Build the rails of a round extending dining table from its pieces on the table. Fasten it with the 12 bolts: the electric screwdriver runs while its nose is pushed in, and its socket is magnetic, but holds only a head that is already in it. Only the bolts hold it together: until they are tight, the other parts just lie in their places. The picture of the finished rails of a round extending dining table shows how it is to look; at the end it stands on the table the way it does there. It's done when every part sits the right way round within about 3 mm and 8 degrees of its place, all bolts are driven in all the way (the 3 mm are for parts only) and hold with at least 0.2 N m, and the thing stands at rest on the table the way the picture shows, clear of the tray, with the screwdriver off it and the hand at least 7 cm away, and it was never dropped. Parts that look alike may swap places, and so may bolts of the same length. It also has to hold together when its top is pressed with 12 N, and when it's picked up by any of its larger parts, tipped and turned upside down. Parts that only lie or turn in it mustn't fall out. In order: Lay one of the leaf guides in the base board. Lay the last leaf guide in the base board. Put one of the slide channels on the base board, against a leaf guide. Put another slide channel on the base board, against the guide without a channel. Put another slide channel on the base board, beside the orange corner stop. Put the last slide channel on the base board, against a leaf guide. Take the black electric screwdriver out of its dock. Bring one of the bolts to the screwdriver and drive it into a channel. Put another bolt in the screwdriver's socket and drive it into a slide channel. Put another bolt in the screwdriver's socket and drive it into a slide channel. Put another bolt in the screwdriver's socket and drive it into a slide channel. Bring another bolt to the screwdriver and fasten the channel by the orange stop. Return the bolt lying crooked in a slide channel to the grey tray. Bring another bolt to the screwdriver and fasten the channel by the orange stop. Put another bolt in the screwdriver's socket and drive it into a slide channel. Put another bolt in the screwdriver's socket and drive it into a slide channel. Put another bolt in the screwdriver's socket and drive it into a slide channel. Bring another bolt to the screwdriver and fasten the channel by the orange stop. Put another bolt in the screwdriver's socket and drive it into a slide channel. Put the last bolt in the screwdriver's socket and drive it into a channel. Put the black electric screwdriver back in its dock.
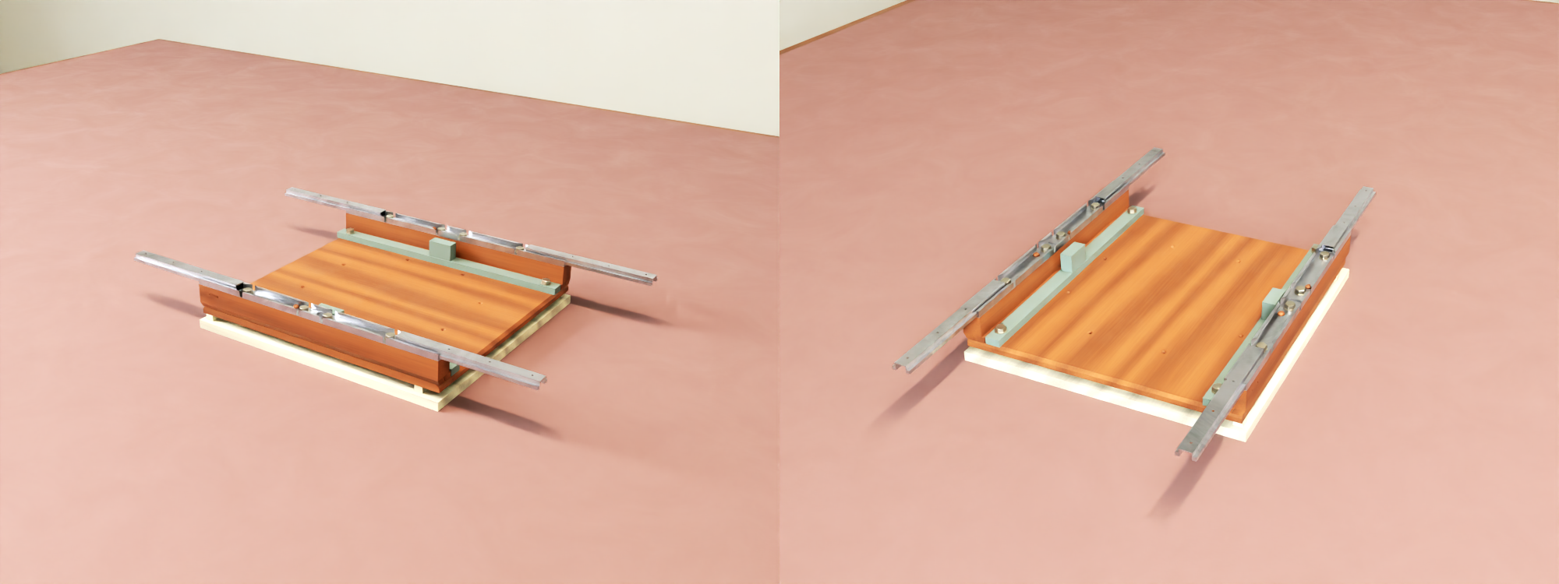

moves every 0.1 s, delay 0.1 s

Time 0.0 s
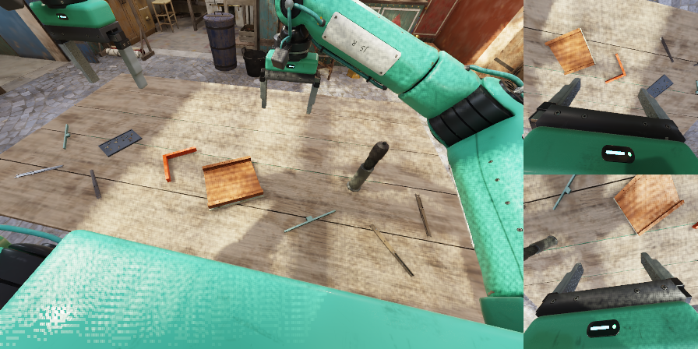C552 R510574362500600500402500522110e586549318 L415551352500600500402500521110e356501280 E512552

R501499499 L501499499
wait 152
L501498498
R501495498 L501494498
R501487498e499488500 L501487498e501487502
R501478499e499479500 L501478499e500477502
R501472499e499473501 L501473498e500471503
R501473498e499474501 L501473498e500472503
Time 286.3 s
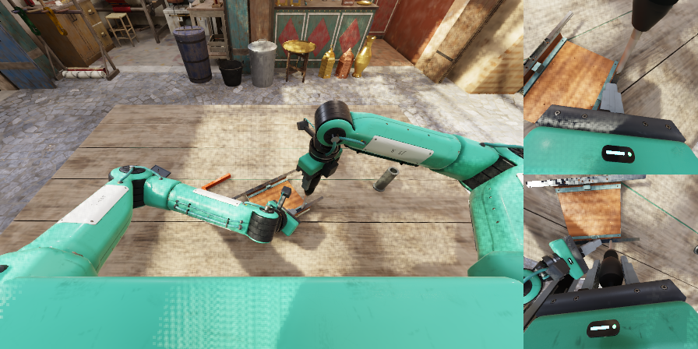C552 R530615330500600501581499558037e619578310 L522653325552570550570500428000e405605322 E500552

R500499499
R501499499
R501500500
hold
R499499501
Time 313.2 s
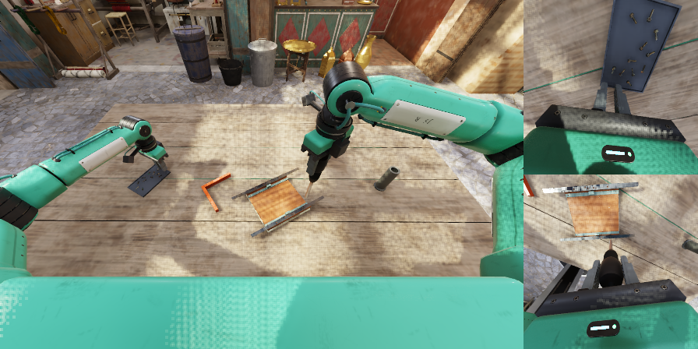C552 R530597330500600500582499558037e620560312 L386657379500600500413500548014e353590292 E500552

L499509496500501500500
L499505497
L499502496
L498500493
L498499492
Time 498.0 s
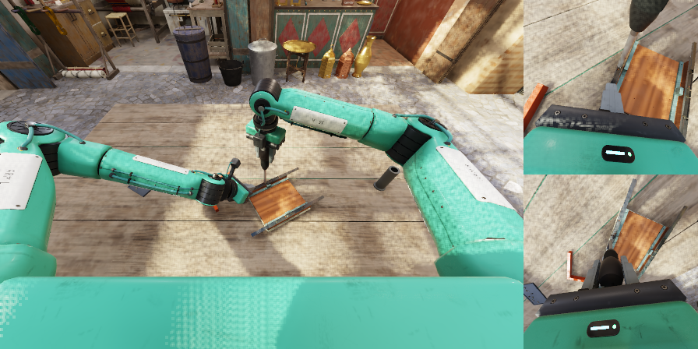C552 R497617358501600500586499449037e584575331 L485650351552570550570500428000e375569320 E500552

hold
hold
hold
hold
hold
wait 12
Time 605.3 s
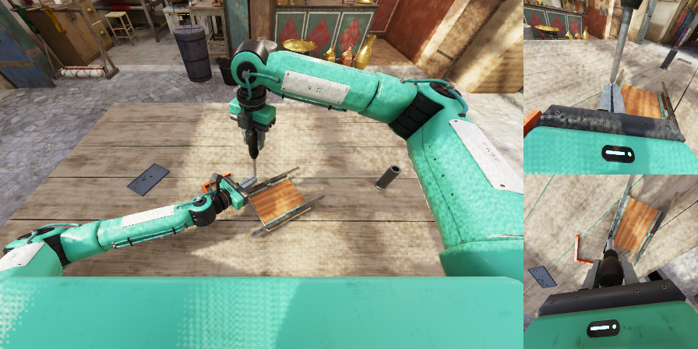C552 R488596352500600499586500449037e578557333 L488636351570518569570500428002e363617281 E500552

hold
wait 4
R501499498500494500500 L501498499
R500499498500484500500 L501498498
R500498498500476500500
R500498499499474501500
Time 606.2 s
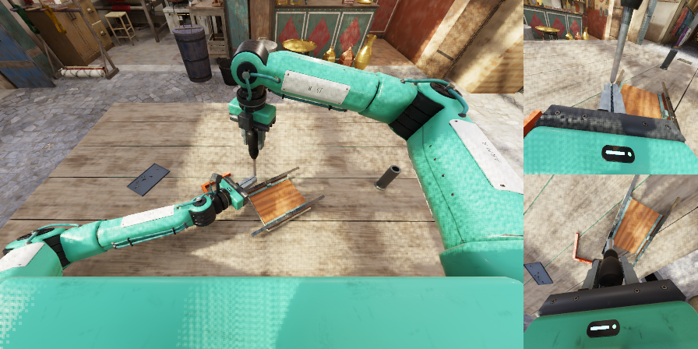C552 R488596351500600499591500458037e577557333 L488636351570518569570500428002e363617281 E500552

R501499499500474501500
R501499499500474501500
R501498499500474501500
R501497499500474500500
R501497499500474500500
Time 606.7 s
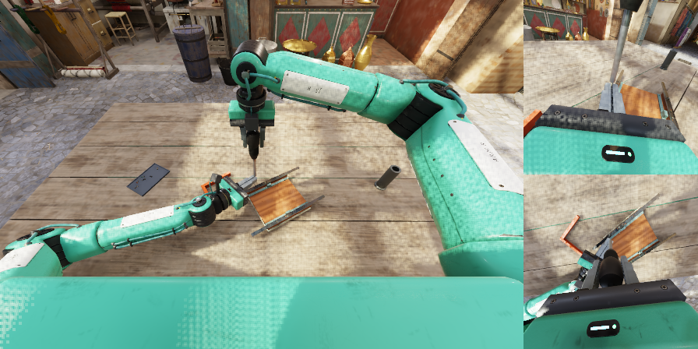C552 R488596351500600498600500504037e577557333 L488636351570518569570500428001e363617281 E500552

R501497499500474500500e501490500
R501497498500474501500e502485499 Le500500501
R501497498500474500500
R501499498500480500500
R501496500500490500500
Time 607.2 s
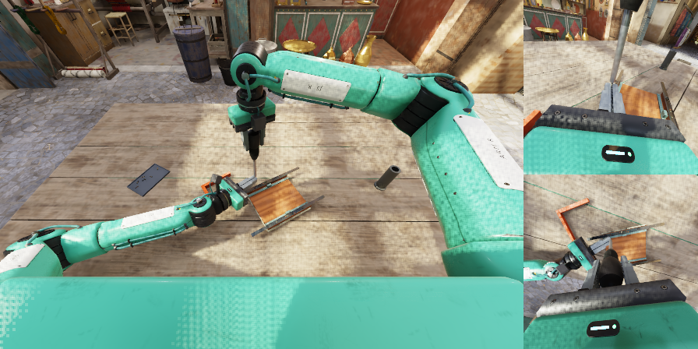C552 R488596351500600499587500550037e578553333 L488636351571517569570500428002e363617281 E500552

hold
R501497498
R501497498500500500500
L500500499
hold
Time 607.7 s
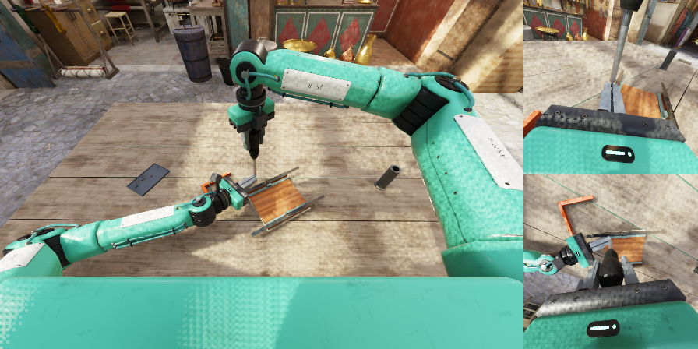C552 R488596351500600499582501558037e578553333 L488636351571517569570500428002e363617281 E500552

hold
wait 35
L501500499500500501514
L501500499500500501509
hold
hold
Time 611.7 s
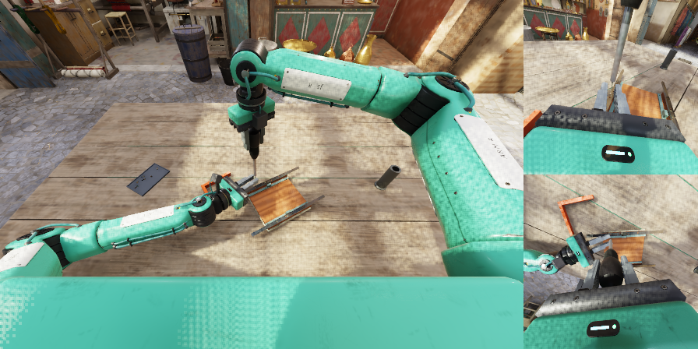C552 R488595351500600498582501558037e578553333 L488636351570518569570501428011e362617281 E500552

L500499499
hold
hold
L496498494
L490496488500500500503
L485497485497502505500
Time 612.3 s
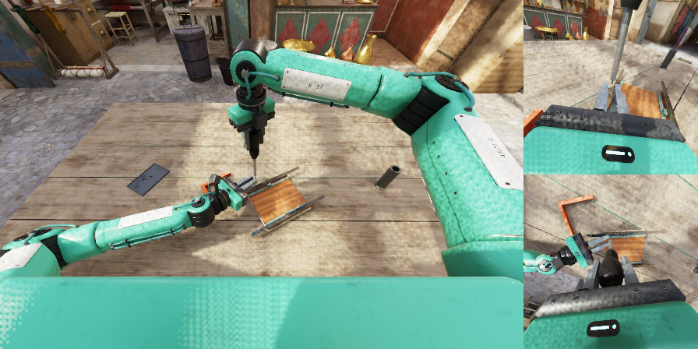C552 R488595351500600498582501558037e578553333 L486636350570518569570501428011e362616280 E500552

L483500485492505511494
R501504500 L484503491488508516500e481445527
R501512500 L487506495485509519492e489443532
R500520499 L490507496484510520500e496446534
R500524499500500500500 L491507496485511520500
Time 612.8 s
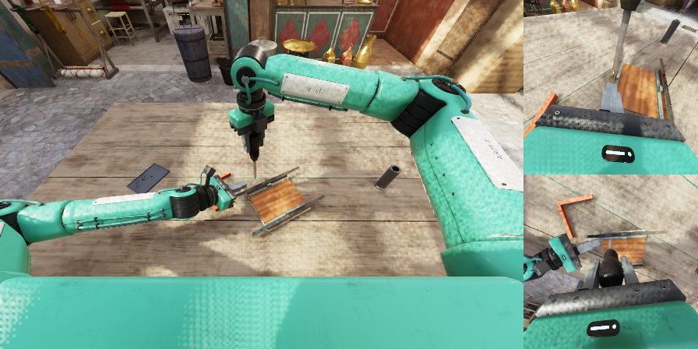C552 R488599351500600498582501558037e578555333 L478638345570546555561503421000e353596288 E500552

R500525499500500499500 L493507497486510517500
R500520500 L498509502489508513500
R500515499 L505514505493505509500
R501508499 L513517507497502505500
L516516507499501502500
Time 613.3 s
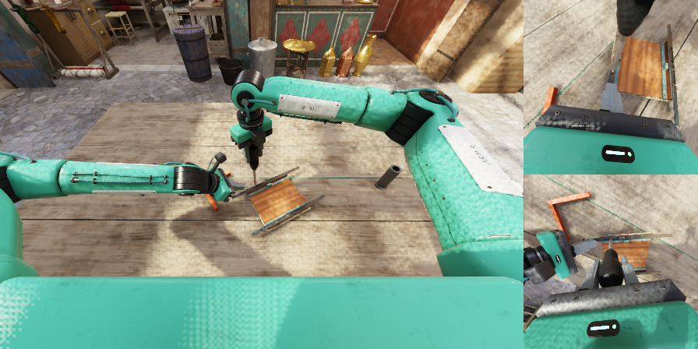C552 R487610351501600498582500558037e577561333 L477643346562570535549500413000e357574303 E500552

R501498499 L514514505
L509511504e509512505
L505509501
L502506499
hold
